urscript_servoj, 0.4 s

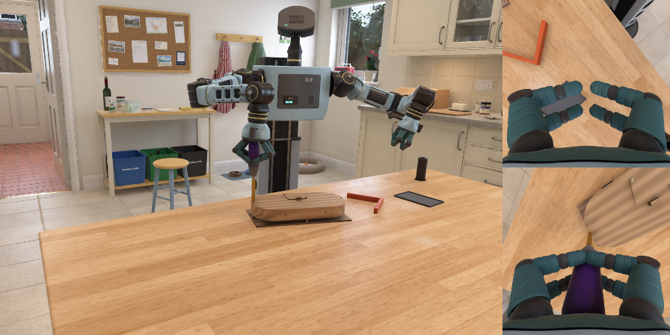R joints 77 55 -74 85 78 -96 -27, 531 -341 936, 1 -8 -100, 57 82 -5, 0, tips 19 -7 105, 19 6 103, -19 13 107, -19 -13 109. L joints 35 64 -29 107 93 -103 4, 404 292 932, -17 -30 -94, -87 50 0, 8, tips 19 12 109, 19 -12 109, -19 -12 109, -19 12 109. Torso joints 679. Base. Camera 1640 -727 1228, -92 31 -25, 32 95 2
servoj([1.3441, 0.9612, -1.2860, 1.4847, 1.3601, -1.6810, -0.4714]) # right
rq_move(255) # right
set_thumb([0.019, -0.007, 0.105]) # right
set_index([0.019, 0.006, 0.103]) # right
set_middle([-0.019, 0.013, 0.107]) # right
set_ring([-0.019, -0.013, 0.109]) # right
servoj([0.6085, 1.1210, -0.4983, 1.8712, 1.6199, -1.8060, 0.0682]) # left
rq_move(237) # left
set_thumb([0.019, 0.012, 0.109]) # left
set_index([0.019, -0.012, 0.109]) # left
set_middle([-0.019, -0.012, 0.109]) # left
set_ring([-0.019, 0.012, 0.109]) # left
set_torso([0.679])
set_base([0.000, 0.000, 0.0000])

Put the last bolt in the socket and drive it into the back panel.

servoj([1.3379, 0.9599, -1.2875, 1.4840, 1.3581, -1.6747, -0.4703]) # right
set_thumb([0.019, -0.002, 0.101]) # right
set_index([0.019, -0.001, 0.098]) # right
set_middle([-0.019, -0.002, 0.095]) # right
set_ring([-0.019, 0.003, 0.095]) # right
servoj([0.6103, 1.1191, -0.4995, 1.8693, 1.6186, -1.8075, 0.0683]) # left
rq_move(236) # left
set_base([0.000, 0.000, -0.0003])
